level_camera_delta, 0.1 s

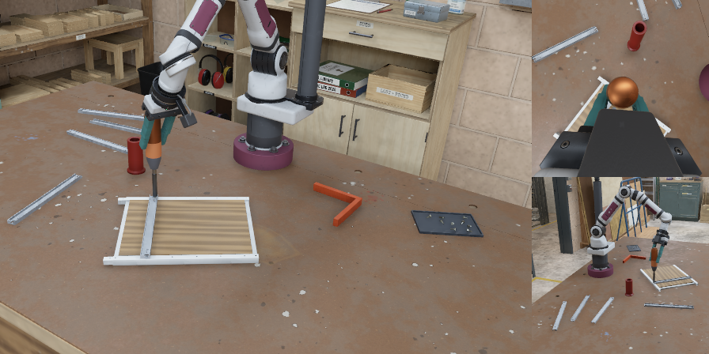R -224 528 1171, -29 89 36, 78 0 62, 36. Camera 690, 3 46 89, 100 -6 0

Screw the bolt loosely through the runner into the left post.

R499500500501500500490
